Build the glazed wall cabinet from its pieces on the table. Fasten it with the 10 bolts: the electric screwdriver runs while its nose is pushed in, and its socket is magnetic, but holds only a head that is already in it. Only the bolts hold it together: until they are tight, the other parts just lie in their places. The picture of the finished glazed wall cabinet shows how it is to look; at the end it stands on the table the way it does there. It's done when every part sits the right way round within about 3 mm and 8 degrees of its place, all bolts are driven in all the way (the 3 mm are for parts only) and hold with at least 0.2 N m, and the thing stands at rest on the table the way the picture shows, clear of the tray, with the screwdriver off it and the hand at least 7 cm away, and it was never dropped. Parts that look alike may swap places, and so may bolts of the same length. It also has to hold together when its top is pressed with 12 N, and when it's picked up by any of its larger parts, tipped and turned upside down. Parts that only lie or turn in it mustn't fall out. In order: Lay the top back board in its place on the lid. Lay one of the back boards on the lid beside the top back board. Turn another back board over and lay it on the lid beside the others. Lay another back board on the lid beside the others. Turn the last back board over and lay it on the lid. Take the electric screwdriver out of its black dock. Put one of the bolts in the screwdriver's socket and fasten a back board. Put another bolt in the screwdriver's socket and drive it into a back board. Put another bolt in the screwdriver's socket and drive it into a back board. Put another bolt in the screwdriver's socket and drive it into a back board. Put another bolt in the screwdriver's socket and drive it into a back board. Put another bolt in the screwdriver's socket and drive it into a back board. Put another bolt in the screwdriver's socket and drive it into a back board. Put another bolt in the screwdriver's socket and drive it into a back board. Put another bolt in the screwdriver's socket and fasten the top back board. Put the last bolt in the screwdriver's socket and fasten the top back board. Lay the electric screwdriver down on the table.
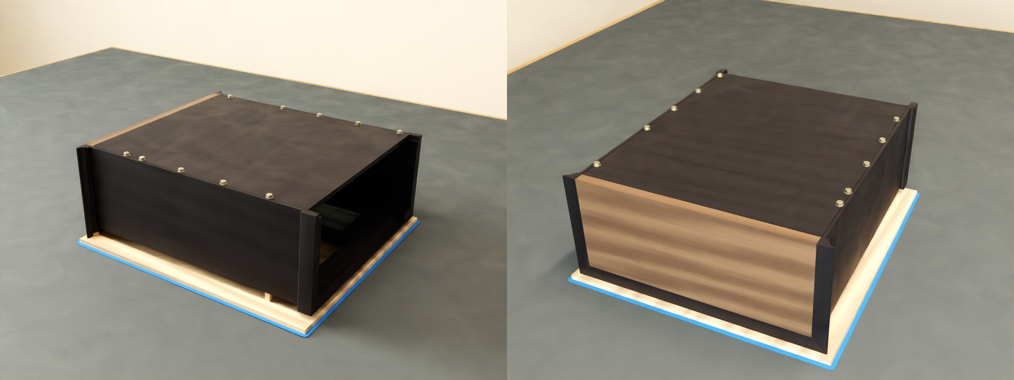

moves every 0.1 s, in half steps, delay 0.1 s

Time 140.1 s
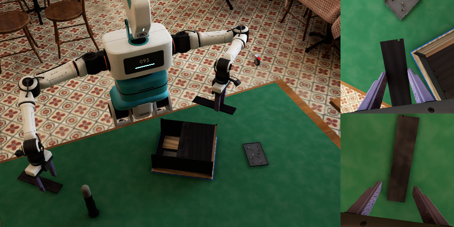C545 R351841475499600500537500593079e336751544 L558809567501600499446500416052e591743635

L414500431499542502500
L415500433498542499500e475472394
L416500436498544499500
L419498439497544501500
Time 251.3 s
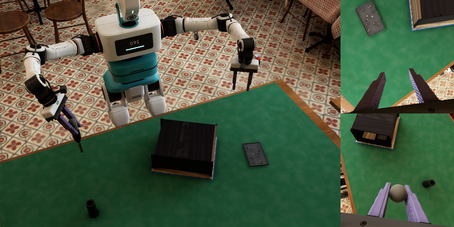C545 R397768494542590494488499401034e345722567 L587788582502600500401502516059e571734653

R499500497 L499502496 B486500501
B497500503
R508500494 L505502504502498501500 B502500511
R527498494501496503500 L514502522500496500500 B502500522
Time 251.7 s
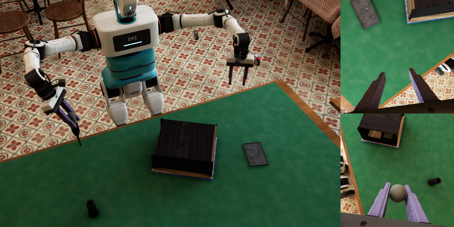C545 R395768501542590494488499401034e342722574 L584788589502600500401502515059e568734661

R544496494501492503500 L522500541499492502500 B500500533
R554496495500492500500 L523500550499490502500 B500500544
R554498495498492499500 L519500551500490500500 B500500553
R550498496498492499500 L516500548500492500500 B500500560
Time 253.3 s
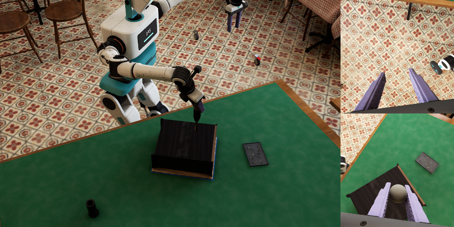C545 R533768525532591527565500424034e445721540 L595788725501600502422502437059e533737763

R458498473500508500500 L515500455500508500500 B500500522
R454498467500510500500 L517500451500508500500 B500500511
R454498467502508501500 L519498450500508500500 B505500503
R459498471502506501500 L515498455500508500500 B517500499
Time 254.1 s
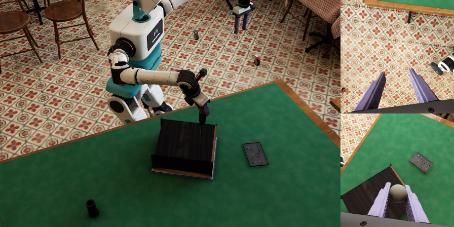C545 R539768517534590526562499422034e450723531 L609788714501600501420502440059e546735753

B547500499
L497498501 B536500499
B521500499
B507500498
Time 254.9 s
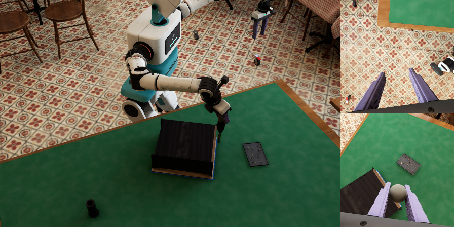C545 R555767505534591524559499419034e466723521 L633788699501600501417502444059e572734739

R450498473501510498500 L512500445502508501500e515488455 B514499450
R450496479500510500500 L507500449503508499500 B516499442
R456498487499508502500 L505500455501508498500 B517499435
R463500492501506503500 L503500461498508499500 B518499430
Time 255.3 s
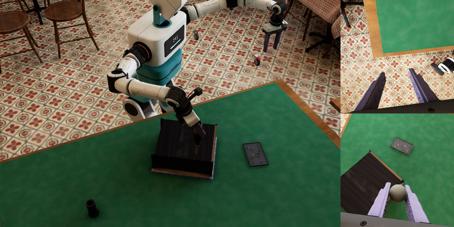C545 R525768486540590516540499408034e441724521 L644788659501600502407502463059e591732710

R468498493502504501500 L500498468498506499500 B519499427
R476498496500504500500 L498498476500504500500 B520499424
R483498501 L498500482 B520499423
R489496501 L497500490 B519499425
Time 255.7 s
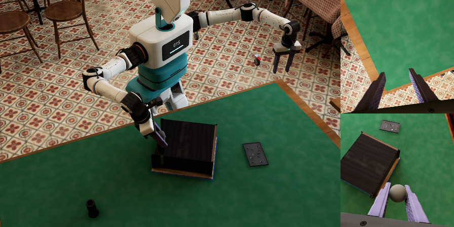C545 R486768473542591505514499401034e414727527 L647788608501600501401501489059e607732670

R497496501 L499500502 B519498428
R508496501 L503500510 B518498432
R518498498500498500500 L508500515498498499500 B516499437
R525498496500496500500 L511500523498496499500 B514500445
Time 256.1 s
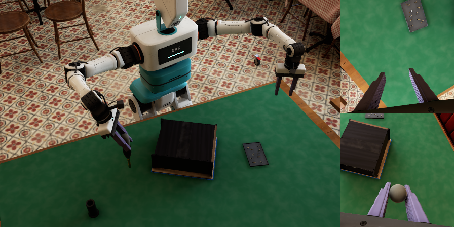C545 R452768470542591496491499400034e394727539 L639788564501600501401501512059e614732634

R534496494500494500500 L517498531498494499500 B512500454
R541498491499492502500 L521500537500494500500 B509500463
R544498488500492500500 L524500542500492500500 B507500474
R547496486500492500500 L525500544500490500500 B504500485
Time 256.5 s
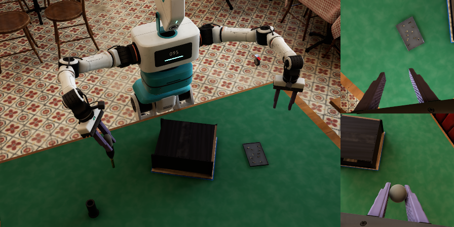C545 R437768469541591492481500402034e387725545 L632788543502600500403502523059e618733616

R551496486498492499500 L528500548500490500500
R549496487497492501500 L527500545500492500500
R536496493500494500500 L518498536500494500500
R520498496500496500500 L509500518
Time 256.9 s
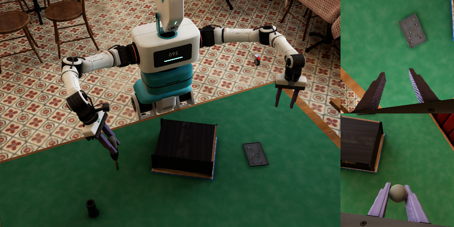C545 R444768466541591493485499401034e393723541 L636788548502600500402502518059e621734621

R505500497 L503500505
hold
R500496500
hold
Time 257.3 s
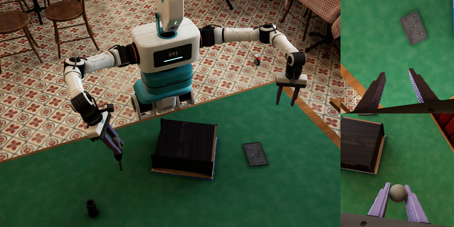C545 R446768466542591494486499401034e395722540 L637788551502600500401502517059e622734623

hold
R502498501 L501500503
R500498500 L500500500
hold
hold
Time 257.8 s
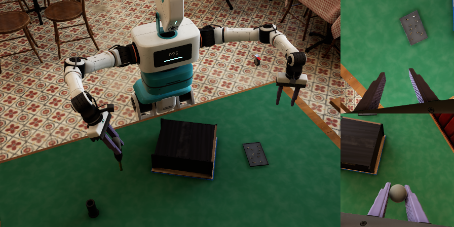C545 R446768466541591494486499401034e395722540 L637788551502600501401502517059e622734623

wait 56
L495506496500498500506
L484522484500496500500
L470538471500492500517
L457552458500488500500
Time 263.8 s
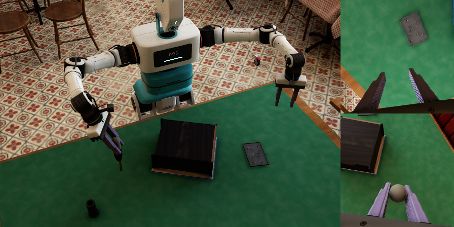C545 R446768466541591494486499401034e395722540 L636790549502600500401502516059e622735622

L447558450499486502528
L441562448499486502500
L440566448497486501511
L441566448497484501500
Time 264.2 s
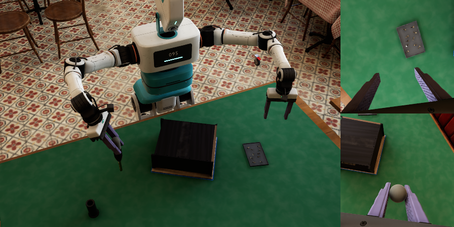C545 R446768466541591494486499401034e395722540 L625803539501600501400501505087e619739613

L444566447500484500511
L449566445500486500500
L455564451497488501505
L465556465497490501500
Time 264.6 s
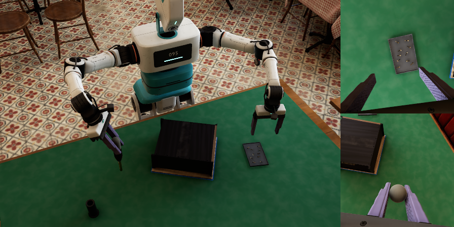C545 R446768466541591494486499401034e395722540 L612818527501600501400501494109e613745601

L477550480498494499500
L486550491
L492544497
L498522499
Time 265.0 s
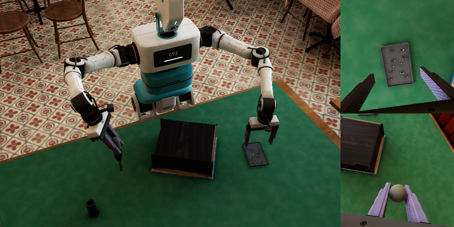C545 R446768466541591494486499401034e395722540 L606830521501600501401501489114e609750595

hold
hold
hold
hold
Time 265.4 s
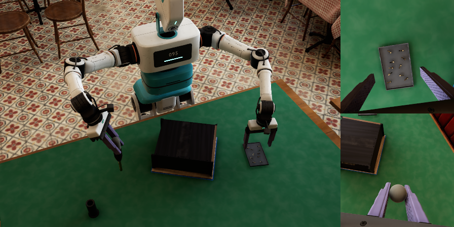C545 R446768466541591494486499401034e395722540 L606833521501600500401501489114e609752595

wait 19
L500504500
L503526499
L505550497500498500500
L505562497
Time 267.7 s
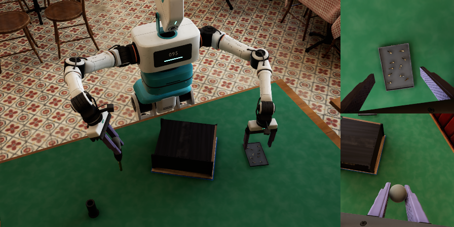C545 R446768466541591494486499401034e395722540 L606835521501600500401501489114e609753594

L503562499
L500550500
L500534500
L500518500
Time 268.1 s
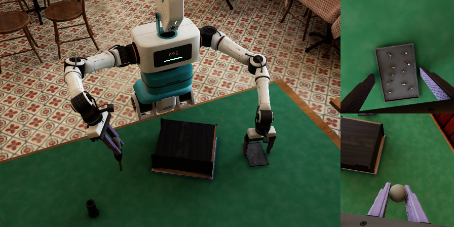C545 R446768466541591494486499401034e395722540 L607848521501600501401501488114e607759592

hold
L500506500500500500500
R500498500 L500506500500500500460
L500506500500500500460
L500506500500500500460
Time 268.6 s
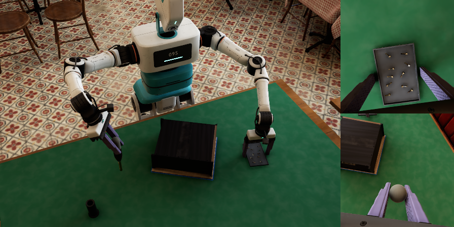C545 R446768466542591494486499401034e395722540 L607850521500600500401500488114e606761592

L500506500500500500460
L500506500501500498490
L500506500500500500490
L500506500500500500490
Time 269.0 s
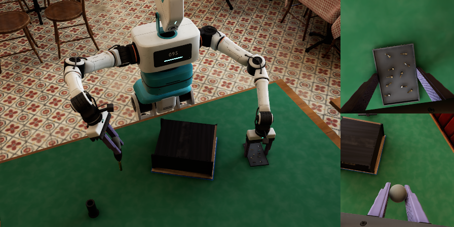C545 R446768466542591494486499401034e395722540 L607850520500600501401500488095e606761592

hold
hold
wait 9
L500496500e503488499
Re500500500 L500482500
